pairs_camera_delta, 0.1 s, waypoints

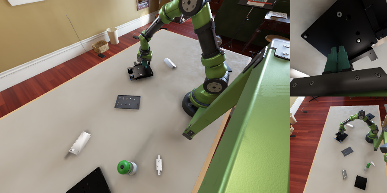R -1 -229 772, 1 46 89, -98 -15 9, 6. Camera 537, 0 -59 -81

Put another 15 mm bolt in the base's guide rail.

position x=+0 y=+3 z=+4 rotation rx=+0.1 ry=+0.1 rz=-0.1 grip=-6
